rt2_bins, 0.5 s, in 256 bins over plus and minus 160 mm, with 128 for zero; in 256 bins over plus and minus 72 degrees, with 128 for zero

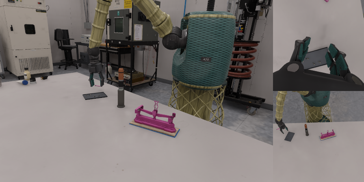R 248 -715 63, 0 8 -100, -13 99 8, 60. Camera 1378 -160 429, -92 -22 -32, -24 97 3

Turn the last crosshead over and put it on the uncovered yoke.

0 57 91 116 122 132 113 119
